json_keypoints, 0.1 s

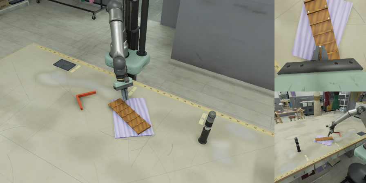R 532 342 87, 18 31 -94, 84 -54 -2, 6. Base. Camera 1449 851 1030, -69 -33 -65, -47 88 5
{"arm": {"points": [511.4, 305.3, 199.3, 521.5, 349.2, 87.3, 543.4, 335.2, 86.8]}, "base": [0.0, 0.0, 0.000]}

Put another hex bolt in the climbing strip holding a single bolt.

{"arm": {"points": [523.9, 338.9, 190.1, 536.3, 391.9, 82.8, 554.3, 383.1, 82.4]}}
